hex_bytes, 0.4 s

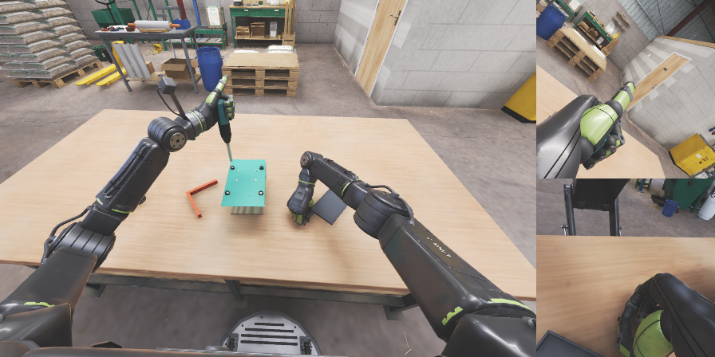R 141 612 352, 25 94 -23, -68 0 -74, 0, tips 18 39 106, 20 52 108, 6 44 71, -10 40 64, -21 40 58. L -71 245 522, 96 7 27, 27 1 -96, 0, tips 65 -96 79, 23 -33 66, 5 -32 69, -11 -30 69, -29 -45 78. Base. Head 2 47. Camera 1368, 0 73 68, 100 0 0

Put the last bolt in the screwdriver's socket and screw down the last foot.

800800800800800800FFF8008008008008008008018027C88017FF7CC7FB7FC7DE800800800800800800FFF800800800800800800800800800800800800800800800800800800800800
